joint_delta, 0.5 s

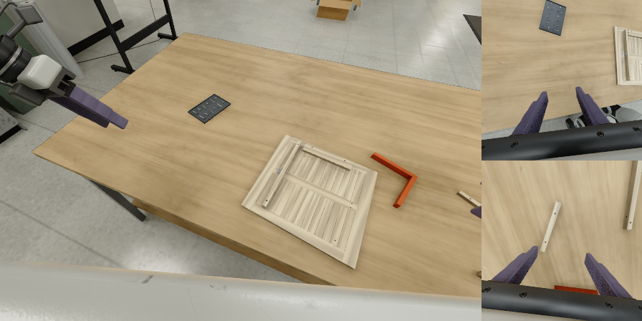R joints 94 83 -108 77 -86 77 -55, 396 -595 72, 0 1 -100, -75 66 1, 100. L joints 43 67 -24 103 -88 93 12, 466 335 201, 21 -37 -91, -30 -91 30, 60. Torso joints 337. Base. Head 4 55. Camera 142 5 535, 57 4 -82, 7 -100 0

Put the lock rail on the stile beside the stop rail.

R482479506369530500498500 L506498501499500507503500 T496 B500500500 E499500
